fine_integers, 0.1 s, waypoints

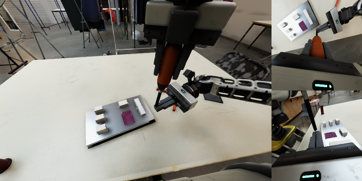R 295 -122 148, -25 94 -21, 97 26 0, 2. L 291 -112 311, 0 0 -100, -48 -88 -1, 34. Base. Head -8 46. Camera 120 -12 437, 69 -10 -72, -15 -99 0
29543,-12225,14837,-11434,-14912,-9255,158,29144,-11168,31130,-30378,7786,-30,3437,0,0,0,-1462,8041

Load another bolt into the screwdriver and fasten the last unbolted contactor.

29604,-12062,14829,-11422,-14898,-9257,0,29077,-11104,31096,-30368,7872,-44,0,-29,0,0,-1405,8041
